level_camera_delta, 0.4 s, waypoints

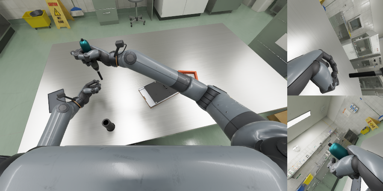R -264 289 320, -79 -3 -61, -61 -4 79, 0, tips 38 59 105, 24 38 69, 6 37 69, -13 33 63. L -239 493 361, 90 -9 43, 37 -40 -84, 0, tips 18 -41 107, 24 -52 108, 6 -44 65, -13 -42 58. Base. Head 0 60. Camera 612, 0 87 50, 100 0 0

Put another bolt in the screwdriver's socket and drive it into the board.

R491501496499493497500t499503499i500509487m501508490r500509491 L513491504498502482501t500499499i500504497m500500499r500500499 B500500500 E499500
